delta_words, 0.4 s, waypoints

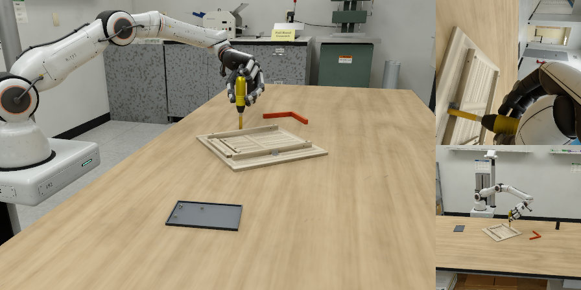R 74 274 1202, -21 59 -78, 96 -1 -27, 27, tips 21 42 176, 33 91 178, 9 89 177, -14 61 79, -31 60 72. Base. Camera 1167, 0 34 94, 100 1 0

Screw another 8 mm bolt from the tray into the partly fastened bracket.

R left 1 down 2 near 1 tipaway 2 tipright 1 close 15t502509498i500497499m500496499r500500500l501500500 B500500500
